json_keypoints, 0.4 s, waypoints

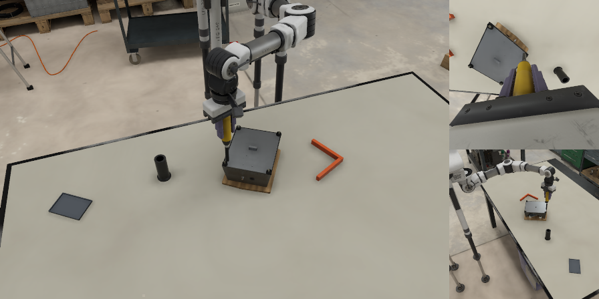R 789 -322 245, 0 1 -100, 34 -94 -1, 30. Base. Camera 1526 -526 954, -67 18 -72, 30 95 -4
{"arm": {"points": [789.8, -322.6, 365.1, 780.7, -297.9, 245.3, 797.8, -345.1, 244.8]}, "base": [0.0, 0.0, 0.000]}

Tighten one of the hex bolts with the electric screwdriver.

{"arm": {"points": [790.9, -322.0, 366.2, 783.8, -302.1, 246.4, 797.5, -340.0, 246.1]}, "base": [0.1, -0.1, 0.000]}
